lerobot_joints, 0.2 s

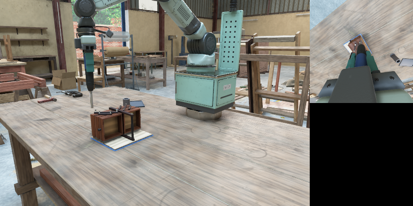R joints 3 46 -17 69 13 67 -1, 585 -153 294, 0 1 -100, -32 -95 -1, 31. Camera 1030 668 389, -68 -69 -26, -71 70 -1
{"j1.pos": 2.7, "j2.pos": 45.9, "j3.pos": -17.2, "j4.pos": 68.7, "j5.pos": 13.2, "j6.pos": 67.3, "j7.pos": -1.2, "grip.pos": 33}

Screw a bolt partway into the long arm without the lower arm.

{"j1.pos": 2.3, "j2.pos": 45.1, "j3.pos": -17.2, "j4.pos": 70.1, "j5.pos": 13.1, "j6.pos": 66.7, "j7.pos": -1.2, "grip.pos": 0}
